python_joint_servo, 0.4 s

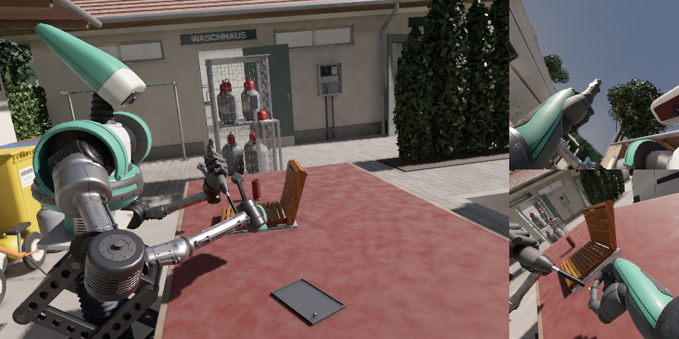R joints 40 56 -46 110 116 -49 10, 415 -53 102, -52 71 -47, 83 55 -8, 0, tips 17 39 106, 19 51 108, 7 45 63, -10 43 56, -22 42 51. L joints 1 12 -14 120 140 -61 -20, 324 16 287, -52 -74 43, -79 22 -58, 0, tips 66 -95 79, 22 -45 78, 5 -40 76, -11 -37 74, -29 -43 76. Torso joints 198. Base. Camera 358 -1040 481, 12 97 -22, 99 -14 -9
right.servo_j([0.701, 0.982, -0.805, 1.912, 2.017, -0.858, 0.168])
right.gripper.move(0.000)
right.move_thumb(0.017, 0.039, 0.106)
right.move_index(0.019, 0.051, 0.108)
right.move_middle(0.007, 0.045, 0.063)
right.move_ring(-0.010, 0.043, 0.056)
right.move_little(-0.022, 0.042, 0.051)
left.servo_j([0.015, 0.206, -0.252, 2.092, 2.450, -1.066, -0.342])
left.gripper.move(0.000)
left.move_thumb(0.066, -0.095, 0.079)
left.move_index(0.022, -0.045, 0.078)
left.move_middle(0.005, -0.040, 0.076)
left.move_ring(-0.011, -0.037, 0.074)
left.move_little(-0.029, -0.043, 0.076)
torso.move(0.198)
base.move(0.000, 0.000, 0.000)

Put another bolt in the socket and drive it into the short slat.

right.servo_j([0.502, 1.097, -0.746, 2.081, 2.026, -0.483, 0.068])
right.move_thumb(0.021, 0.057, 0.094)
right.move_index(0.023, 0.034, 0.095)
right.move_little(-0.021, 0.042, 0.051)
left.servo_j([0.017, 0.206, -0.252, 2.091, 2.449, -1.068, -0.344])
left.move_thumb(0.065, -0.095, 0.079)
left.move_index(0.022, -0.046, 0.075)
left.move_middle(0.005, -0.042, 0.071)
left.move_ring(-0.011, -0.037, 0.069)
left.move_little(-0.029, -0.043, 0.075)
